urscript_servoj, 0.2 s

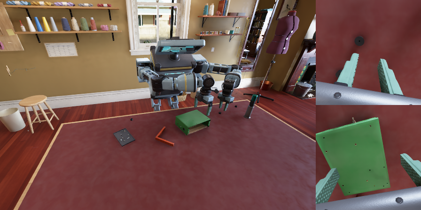R joints 122 -5 -83 67 -93 99 -32, 524 83 163, 1 -3 -100, 97 24 0, 110. L joints 110 72 -86 122 -96 87 -25, 418 345 74, -1 1 -100, 97 25 -1, 36. Torso joints 356. Base. Camera 1260 -399 688, -84 20 -51, 23 97 0
servoj([2.1208, -0.0907, -1.4468, 1.1758, -1.6206, 1.7202, -0.5536]) # right
rq_move(0) # right
servoj([1.9150, 1.2567, -1.4961, 2.1338, -1.6774, 1.5263, -0.4393]) # left
rq_move(172) # left
set_torso([0.356])
set_base([0.000, 0.000, 0.0000])

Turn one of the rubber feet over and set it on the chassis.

servoj([2.1208, -0.0911, -1.4471, 1.1749, -1.6207, 1.7205, -0.5543]) # right
servoj([1.8590, 1.3108, -1.5167, 2.1763, -1.7225, 1.4622, -0.4455]) # left
set_base([0.000, 0.000, -0.0001])
